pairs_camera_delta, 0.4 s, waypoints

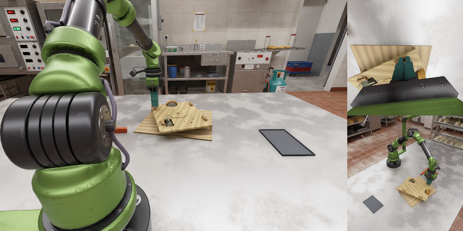R -83 -54 718, 1 90 43, 2 -43 90, 6. Camera 314, -1 -90 -43

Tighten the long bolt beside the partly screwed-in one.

position x=+0 y=+0 z=-2 rotation rx=+0.1 ry=+8.2 rz=+3.9 grip=+5
